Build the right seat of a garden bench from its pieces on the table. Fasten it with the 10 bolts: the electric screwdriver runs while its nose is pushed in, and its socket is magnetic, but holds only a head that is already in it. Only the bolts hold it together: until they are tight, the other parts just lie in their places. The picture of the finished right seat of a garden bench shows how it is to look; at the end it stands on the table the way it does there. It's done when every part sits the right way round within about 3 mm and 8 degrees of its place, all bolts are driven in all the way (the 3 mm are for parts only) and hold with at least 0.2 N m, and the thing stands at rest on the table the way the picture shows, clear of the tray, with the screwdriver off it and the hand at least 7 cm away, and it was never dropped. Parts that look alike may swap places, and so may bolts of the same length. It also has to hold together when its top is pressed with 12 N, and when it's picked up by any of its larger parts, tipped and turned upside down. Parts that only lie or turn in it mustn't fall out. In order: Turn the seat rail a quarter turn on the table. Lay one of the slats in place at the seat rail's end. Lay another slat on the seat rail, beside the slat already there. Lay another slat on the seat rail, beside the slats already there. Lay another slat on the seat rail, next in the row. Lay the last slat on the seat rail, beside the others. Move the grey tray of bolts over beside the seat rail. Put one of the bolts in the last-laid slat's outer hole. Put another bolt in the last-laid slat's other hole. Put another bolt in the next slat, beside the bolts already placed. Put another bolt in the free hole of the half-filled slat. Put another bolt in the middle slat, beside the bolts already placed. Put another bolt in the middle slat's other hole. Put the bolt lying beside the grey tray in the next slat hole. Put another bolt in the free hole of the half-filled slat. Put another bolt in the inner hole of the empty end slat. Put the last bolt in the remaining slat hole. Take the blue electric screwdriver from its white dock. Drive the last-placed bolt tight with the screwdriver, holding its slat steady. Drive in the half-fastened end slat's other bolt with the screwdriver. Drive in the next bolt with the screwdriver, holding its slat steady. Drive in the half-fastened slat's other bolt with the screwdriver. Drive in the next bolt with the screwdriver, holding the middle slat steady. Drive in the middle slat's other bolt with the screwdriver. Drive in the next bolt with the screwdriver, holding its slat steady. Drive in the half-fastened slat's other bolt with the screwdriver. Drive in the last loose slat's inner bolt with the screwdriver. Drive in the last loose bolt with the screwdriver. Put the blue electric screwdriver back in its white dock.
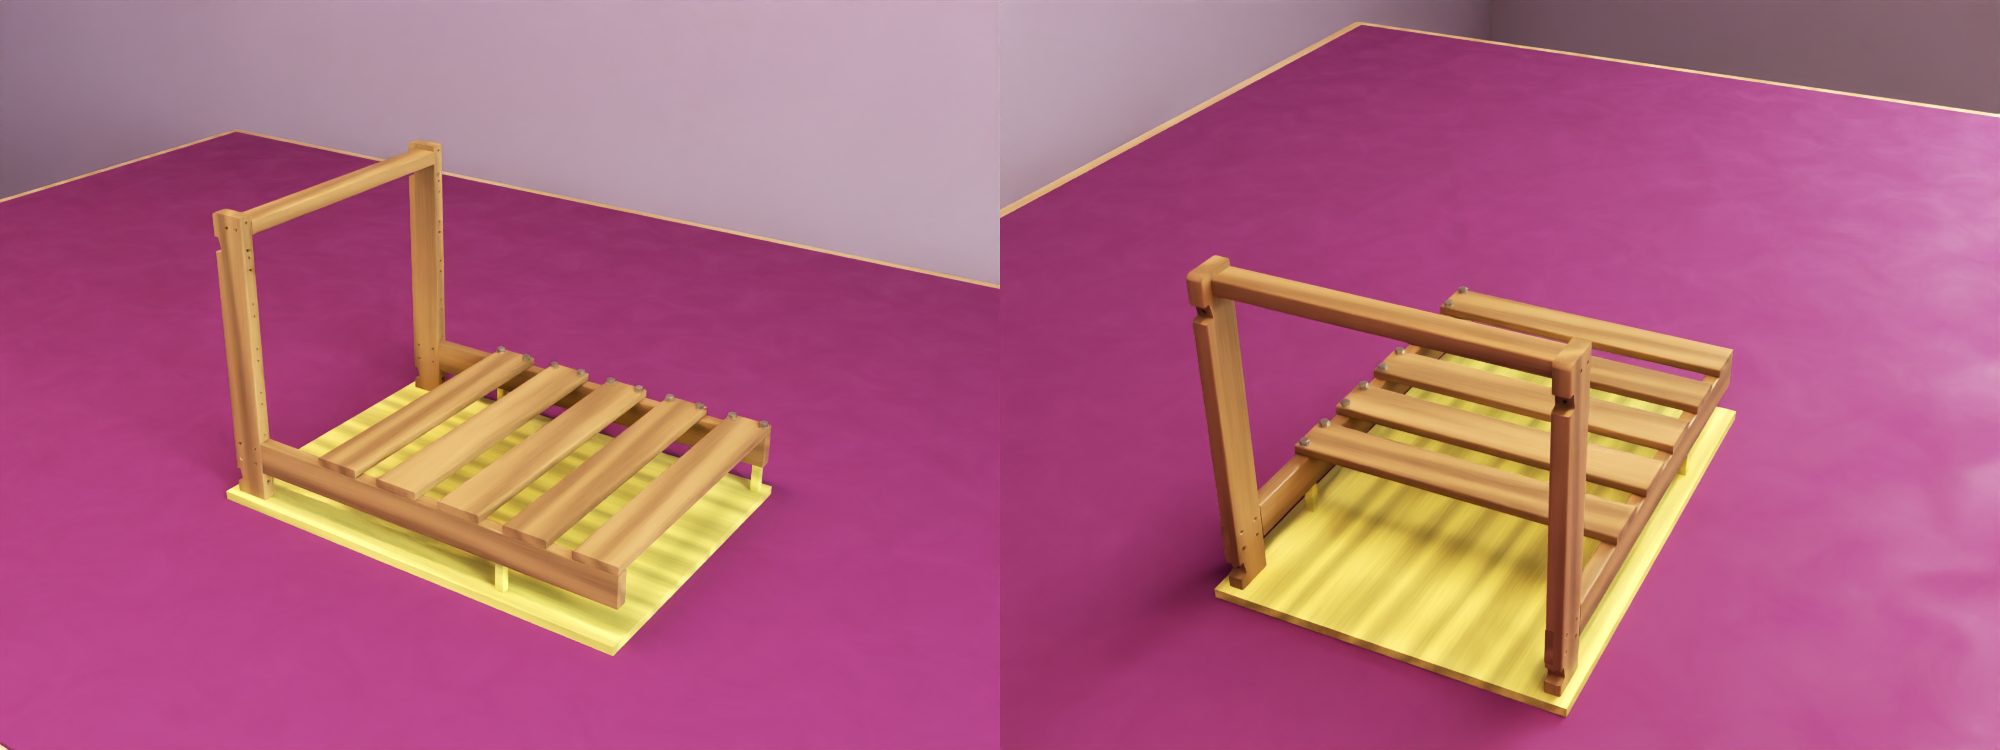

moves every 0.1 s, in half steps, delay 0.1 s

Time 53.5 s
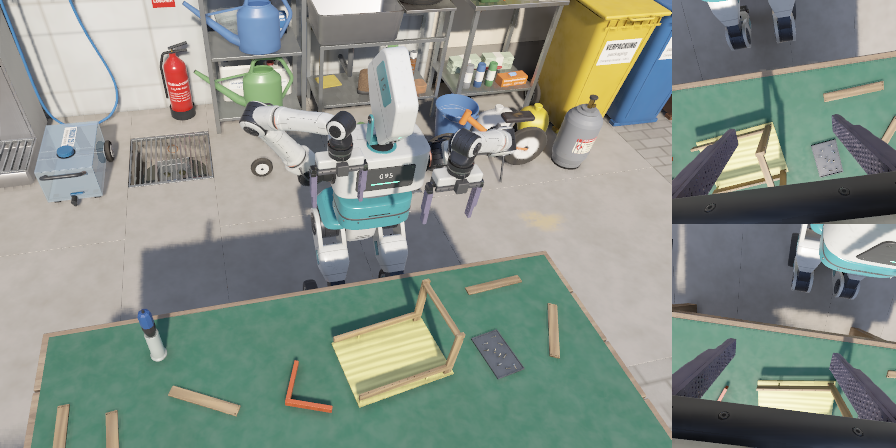C545 R515764533501600499598499521128e453720573 L593766521499600501597501525128e636733572

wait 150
R500496500 L500496500
R500486500e500486500 L500486500e500486500
R500476500e500474500 L500474500e502474501
R500466500e498464499 L500466500e502464501
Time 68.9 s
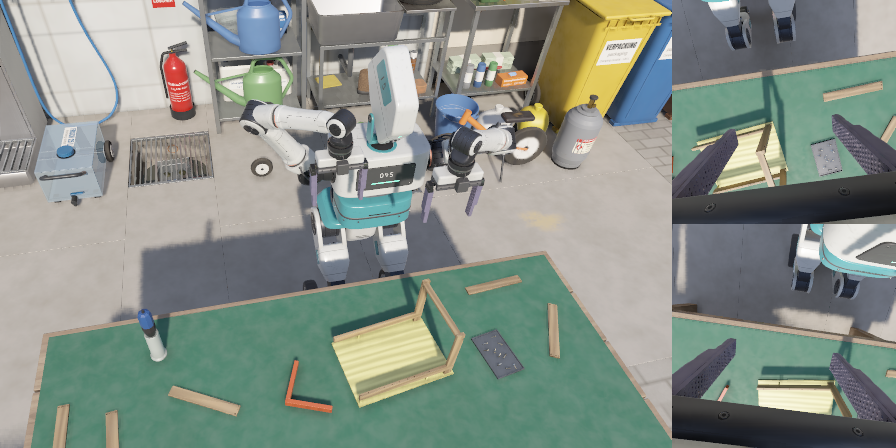C545 R515762533501600499598499521128e453719573 L593764521499600501597501525128e636731572

R500458500e498456499 L500458500e502456501
R500448500e500446500 L500450500e502448501
R500442500e500440500 L500442500e503440499
R500436500e496432499 L500436500e503434497
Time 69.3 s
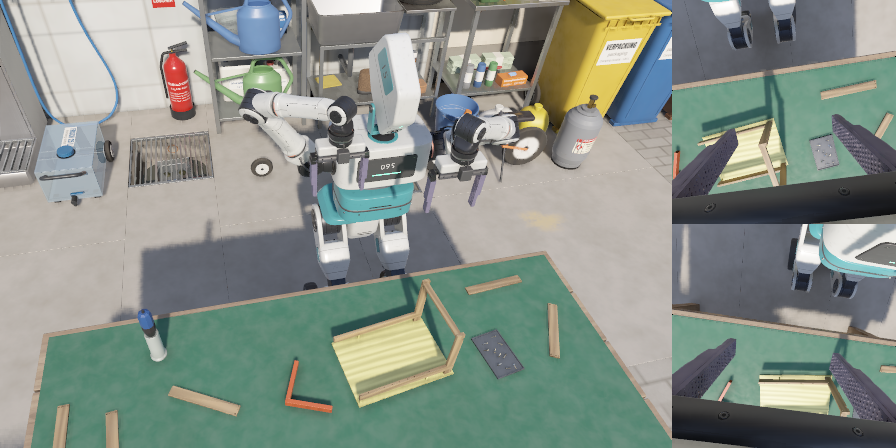C545 R515751533501600499598499521128e454710573 L593753521499600501597501525128e636722572

R500434500e494422498 L500434500e508426495
R500432500e489414494 L498432499e514420492
R500432500e484406492 L498430499e519414490
R500432500e480398491 L498432499e525412484
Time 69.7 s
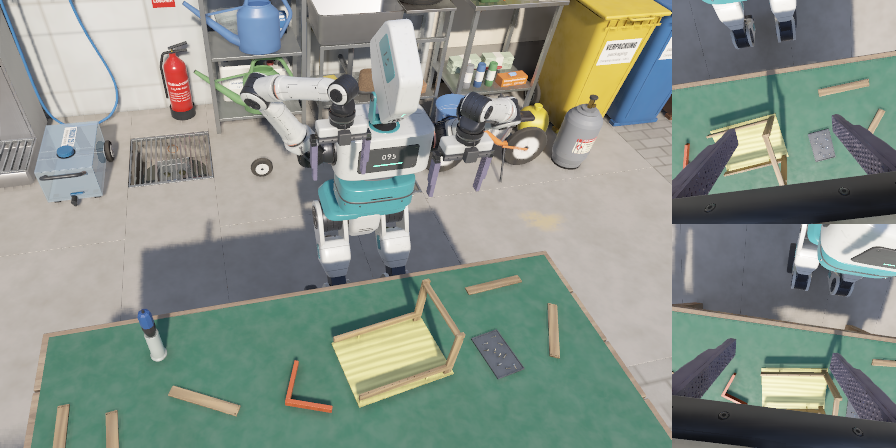C545 R515736533501600499598499521128e456699574 L593738521498600500597502525128e633709574

R500436500e476394489 L501434498e532412477
R500442500e471392487 L501438498e537414473
R500450500e469394486 L499446497e541418468
R501458498e469396486 L497454497e543426464
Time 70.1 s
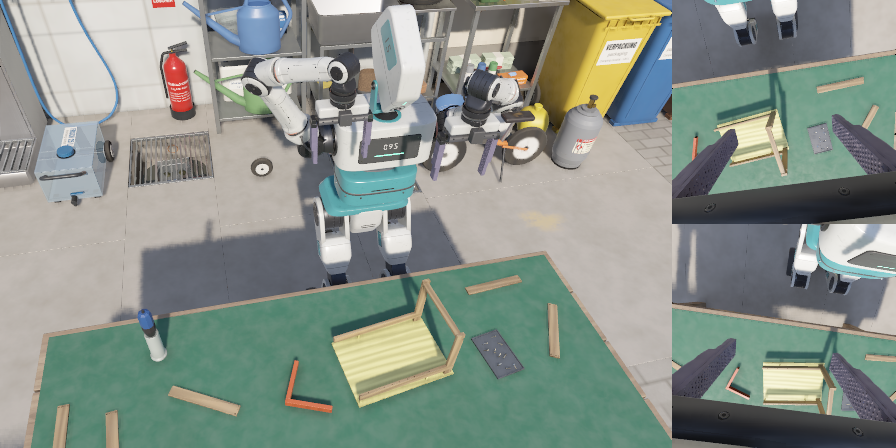C545 R514722533501600499598499521128e457688575 L593725521497600499597503525128e631696577

R503466499e468404488 L499464497e545434463
R502476501e468416488 L499474497e545446465
R500488500e469434486 L499484497e541458468
Re471452487 Le535472474
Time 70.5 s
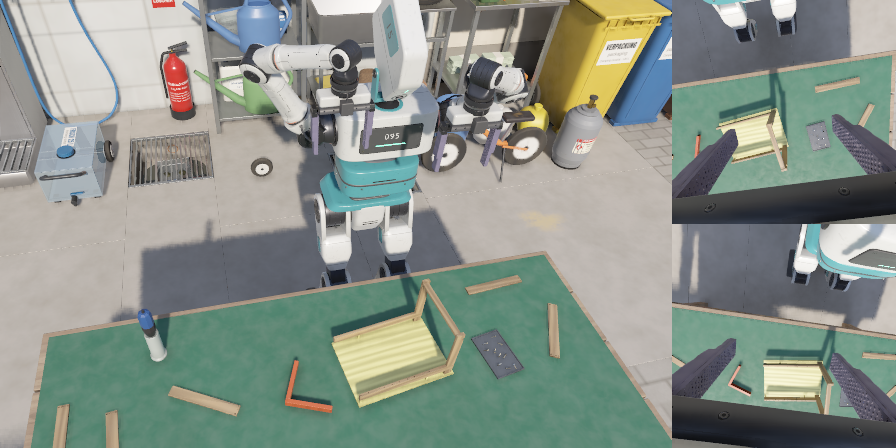C545 R515715533501600499598500521128e457678575 L593718521498600500597502525128e632687575

Re480466491 Le526480482
hold
hold
hold
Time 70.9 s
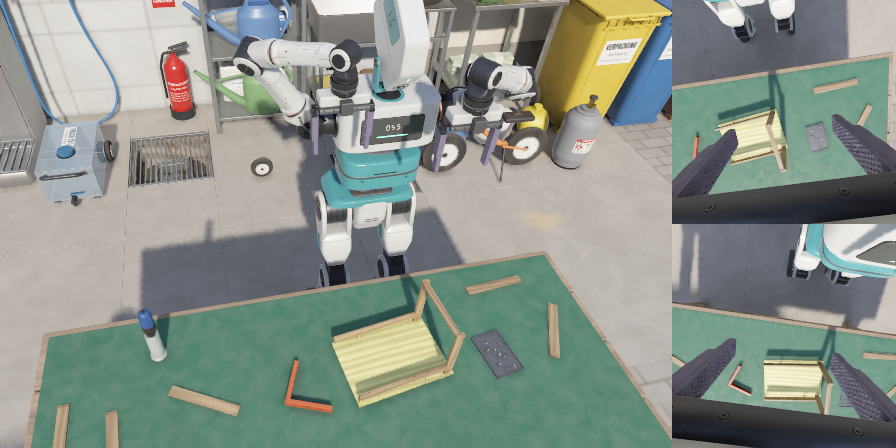C545 R515716533501600499598500521128e453672573 L593718521499600501597501525128e636684572

L500498500
hold
hold
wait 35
B507500500
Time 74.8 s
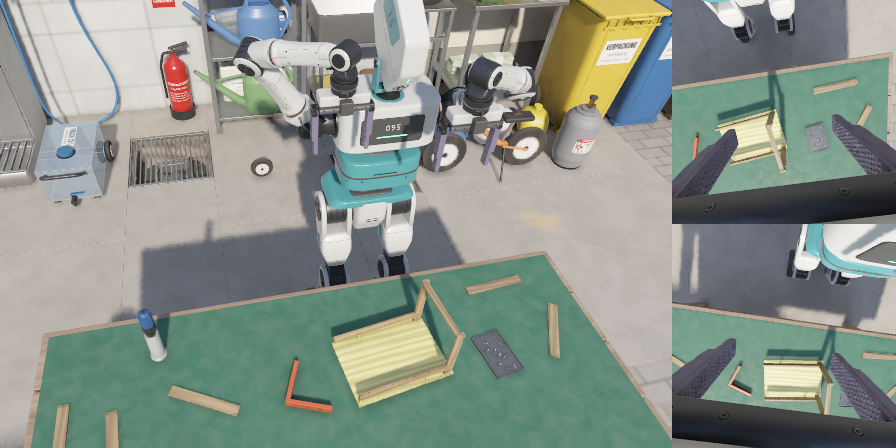C545 R515715533501600499598499521128e454672573 L593718521499600501597501525128e636684572

B521500501
R502502494 B536500502
L503504491 B546500502
R503502492 L504504495 B549500502
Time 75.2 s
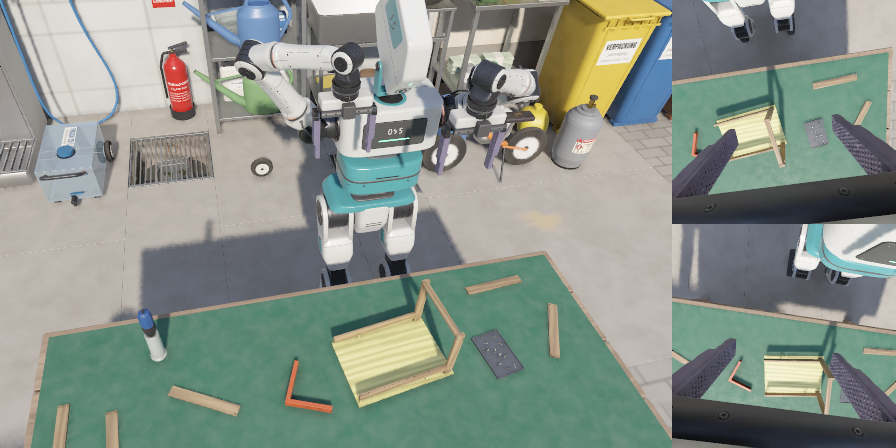C545 R517715525501600498598499521128e456672565 L595717513499600501597501525128e638684564

B543500501
L499498504 B530500501
B514500501
hold
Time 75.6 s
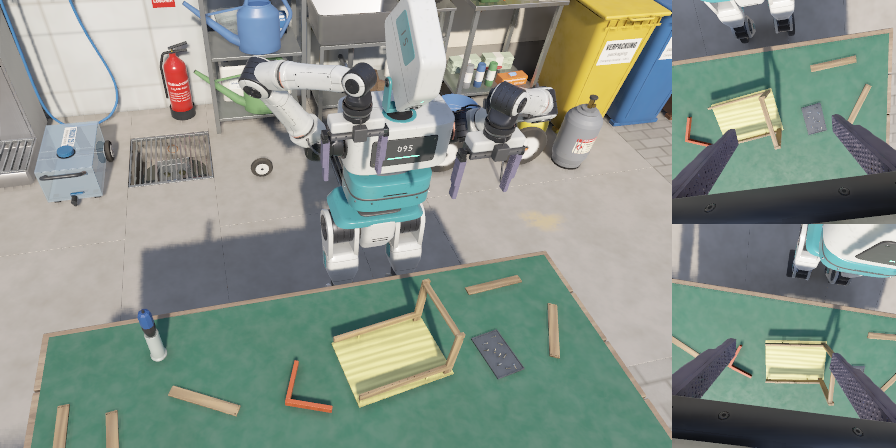C545 R522716505501600499598500522128e461672546 L600718494499600502597501525128e643684547

R497498509 L496496505
L497498501
hold
hold
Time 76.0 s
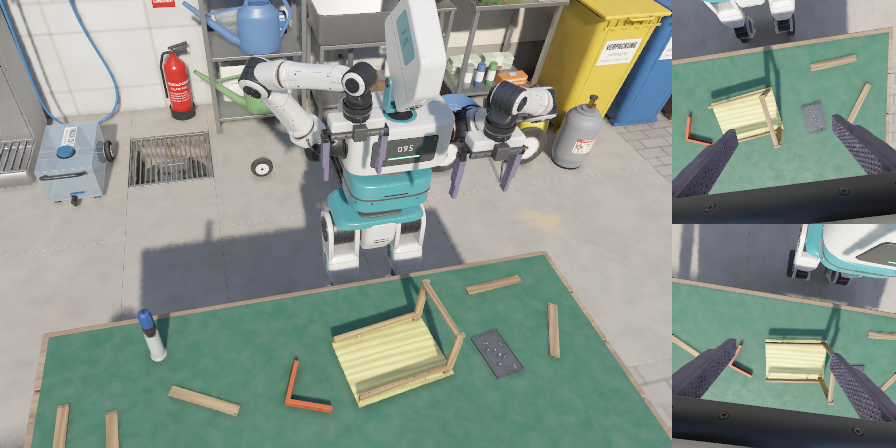C545 R522715506501600499598500522128e460672546 L600717494499600501597501525128e642684546

hold
hold
hold
R501500498
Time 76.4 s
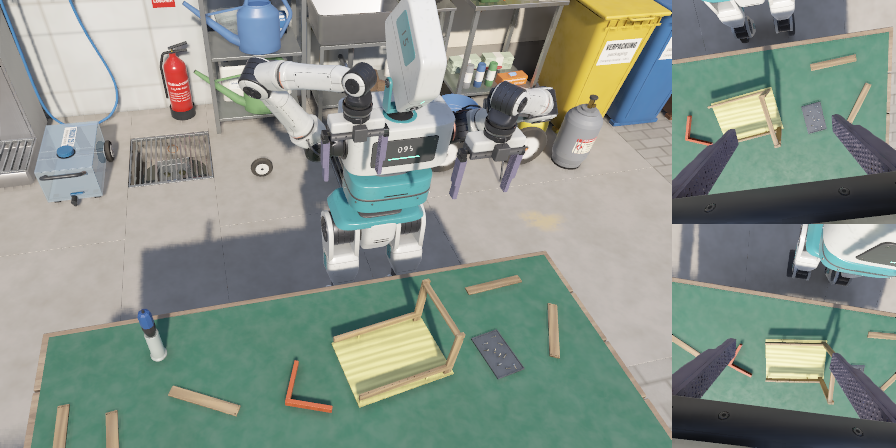C545 R522715506501600499598499522128e460672545 L600717494499600501597501525128e643684546

R500500500
hold
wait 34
L498502499
L496510499500496500500
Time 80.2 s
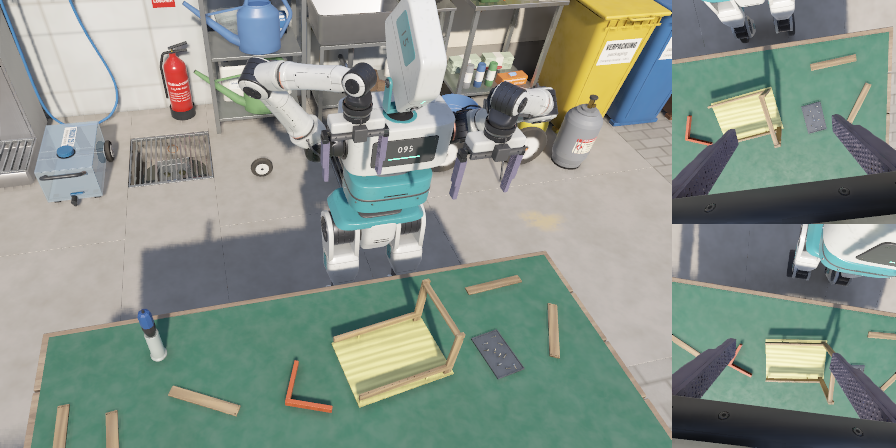C545 R522715506501600499598499522128e460672545 L600717494499600501597501525128e643684546

L491524497500490500460e502496505
L481542493499482502460e502490511
L474556490499474502460
L470574489499466502460e506508494
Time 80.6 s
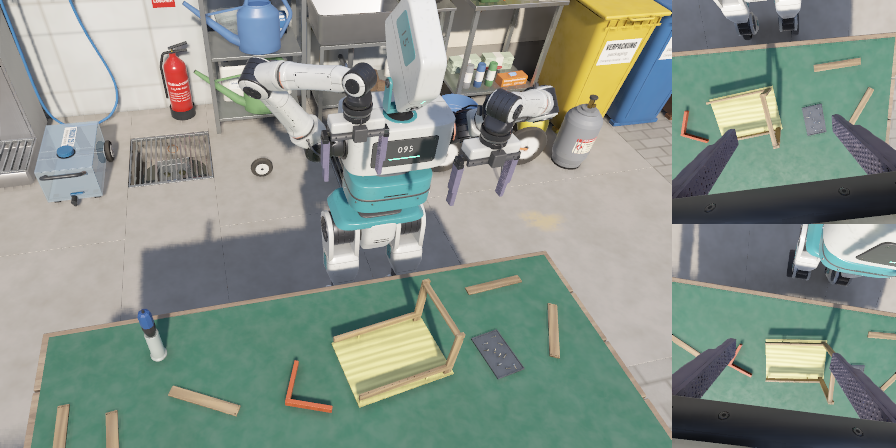C545 R522715506501600499598499522128e460672545 L598723493499600501594501533120e643683547

L465586490499462504460
L465588491501460504460
L467586492501460504473
L465586490499460504500
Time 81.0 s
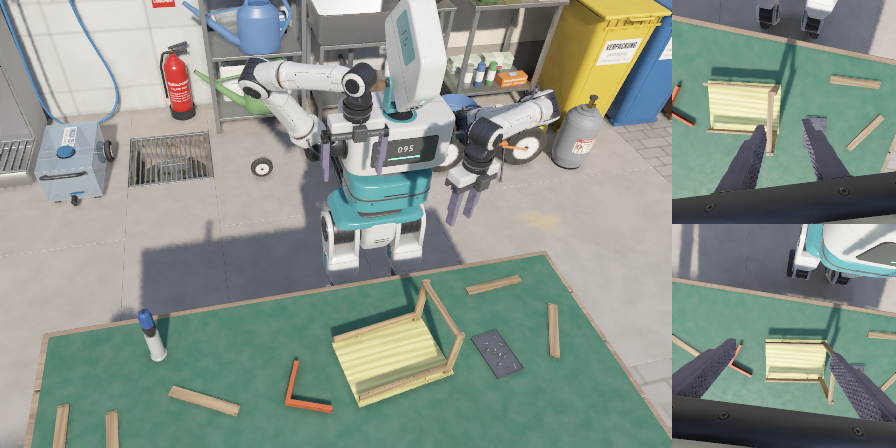C545 R522715506501600499598499522128e460672545 L591741491497600500581502559040e644686544

L464586487499460504500
L466590488501460504500
L465590490501460504500
L464590487501460504500
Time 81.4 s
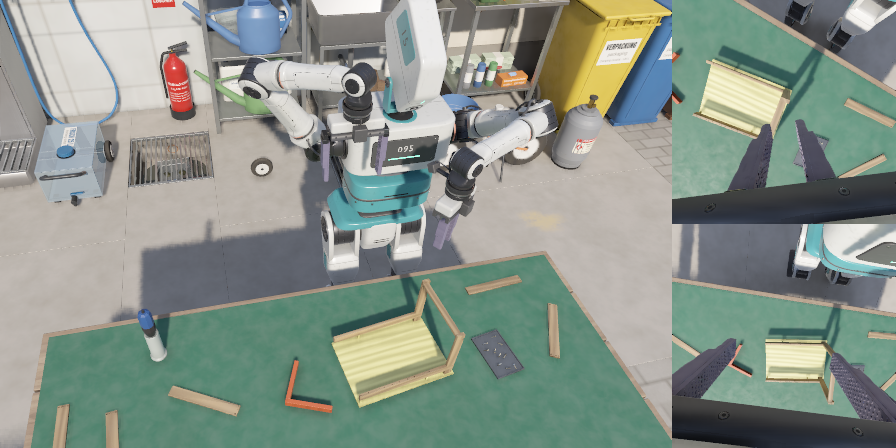C545 R522715506501600499598499522128e460672545 L583761488495600499559504581032e642691539

L464588487501460504500e475522476
L465586485501460504500
L464586483501460504500
L464588483501460504500
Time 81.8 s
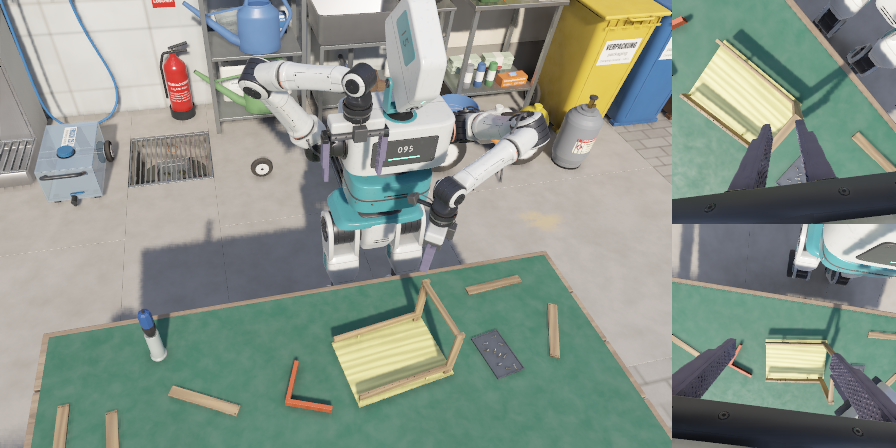C545 R522715506501600499598500522128e460672545 L575781486492600499531504595032e636697533

L465588485501460504500
L465586490501462504500
L467586492501462504500e459532479
L467588492501460504500
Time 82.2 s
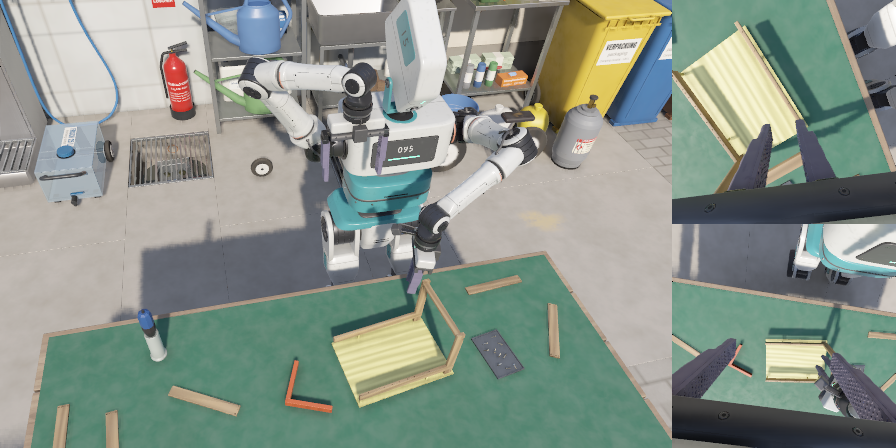C545 R522715506501600499598500522128e460672545 L567801483490600498500502600032e628705527

L467586490501462504500
L470576489501466504500
L476560491501472503500e482552485
L483542494501482503500
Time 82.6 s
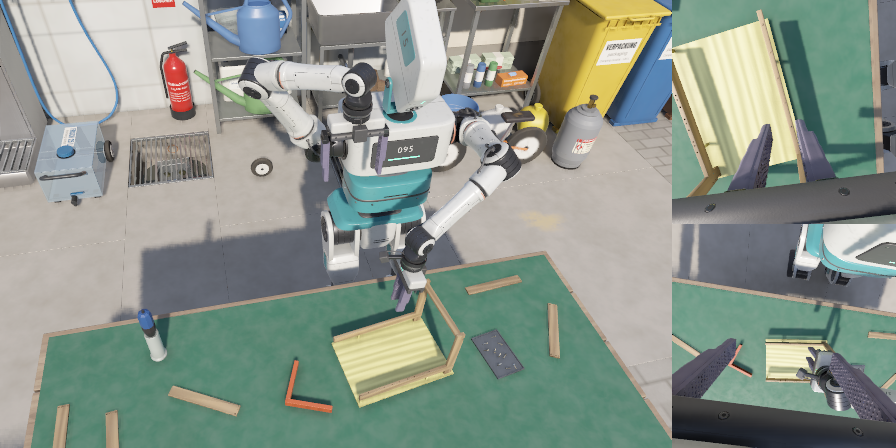C545 R522715506501600499598500522128e460672545 L560820481489599496471500596032e619715522

L489526496499490502500e498528493
L494510498
L498502499
L500500500500500500500
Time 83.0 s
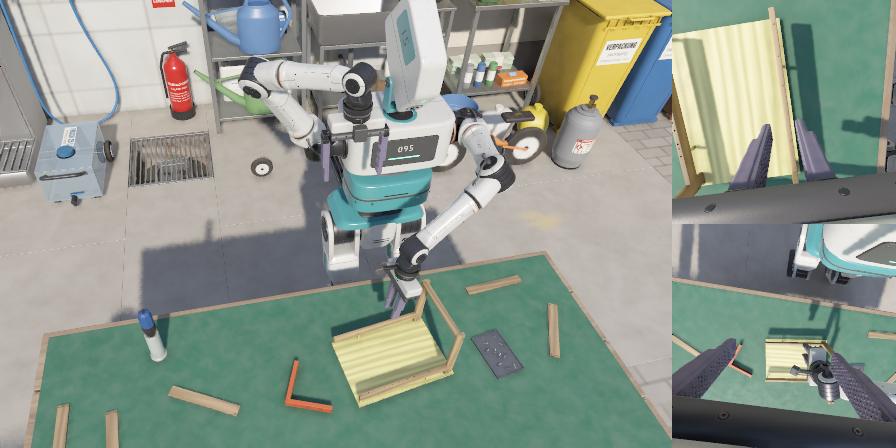C545 R522715506501600499598499522128e460672545 L557826480488599496462500593032e618722520

hold
hold
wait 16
L498504499
L497512501
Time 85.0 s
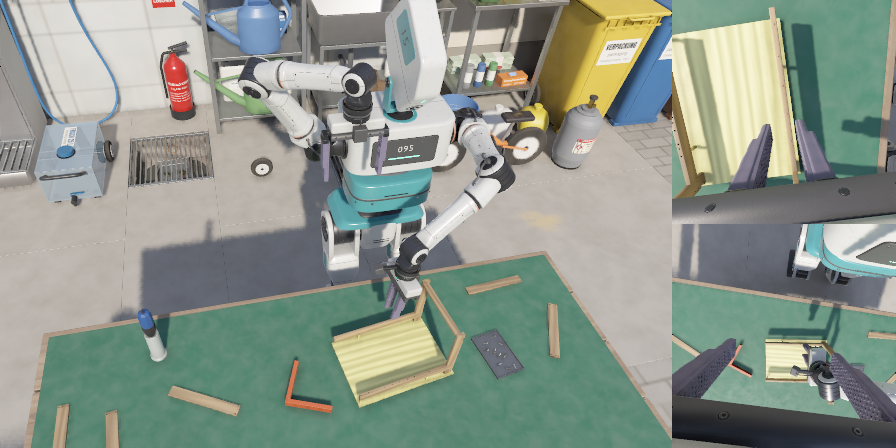C545 R522715506501600499598499522128e460672545 L557826480488599496462500593032e618722520

L497522503
L494536504e501534496
L494544504
L497546503e499542496
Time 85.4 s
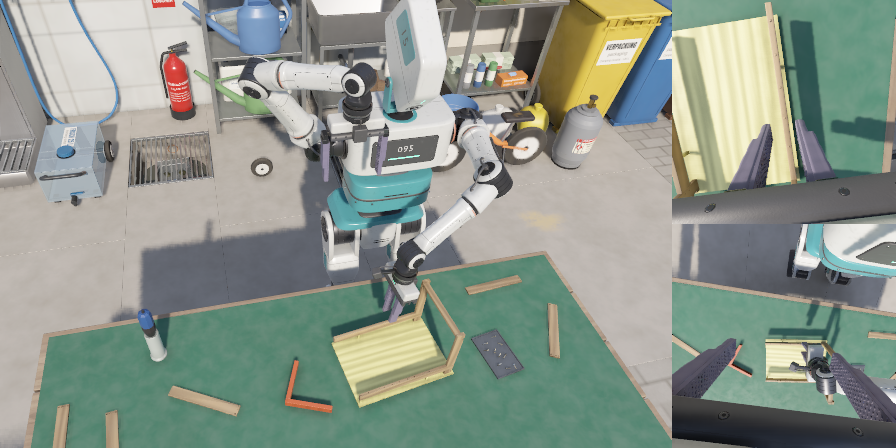C545 R522716506501600499598499522128e460672545 L556833481488599496462499593032e617726520

Re500500500 L496542501e503544497
L496536501
L496528501
L498518499
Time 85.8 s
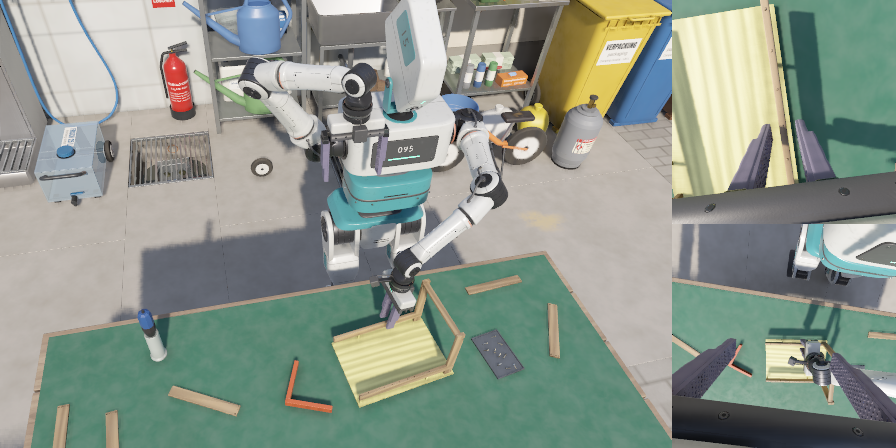C545 R522715506501600499598499522128e460672545 L555841481488599496462499593032e617736519

L500514500
L501508498
L500504500500500500468
hold
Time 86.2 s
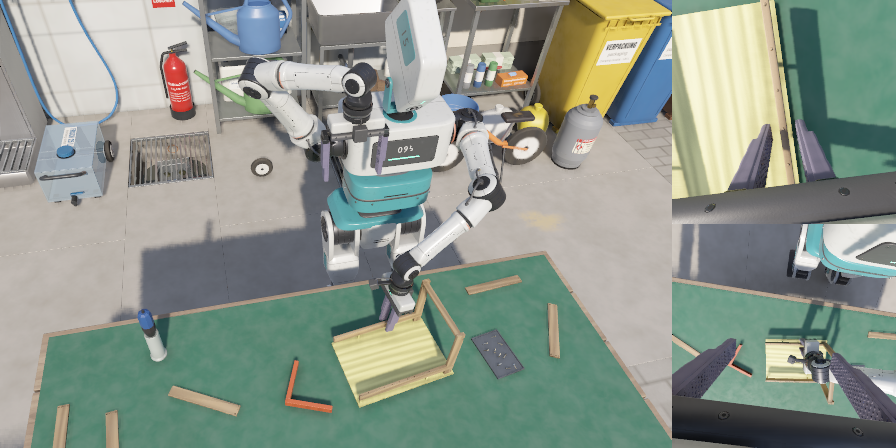C545 R522715506501600499598499522128e460672545 L555844480488599496462500593032e616738519

hold
hold
hold
hold
